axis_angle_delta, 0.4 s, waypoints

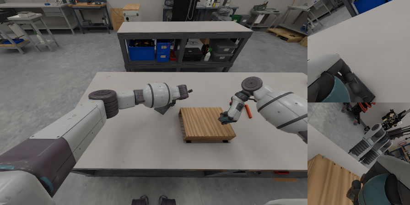R 517 -413 132, 15 38 -91, -91 41 1, 0, tips 47 77 128, 30 53 81, 7 50 80. L 738 -135 20, -6 -3 -100, -83 -56 7, 0, tips 24 -44 133, 27 -73 136, 9 -54 93. Base. Head 0 50. Camera 178 0 707, 64 0 -77, 0 -100 0

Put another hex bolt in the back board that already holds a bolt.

right position: 0.0 0.0 0.0; thumb: 0.0 0.3 -0.2; index: 0.0 -0.1 0.0; middle: 0.0 0.0 0.0
left position: 0.3 -0.3 -1.3; rotation: -0.62 0.60 -0.50 0.9; gripper: 0.0; thumb: 0.0 0.0 0.0; index: 0.0 0.0 0.0; middle: 0.0 0.0 0.0
base: 0.0 0.0 0.0
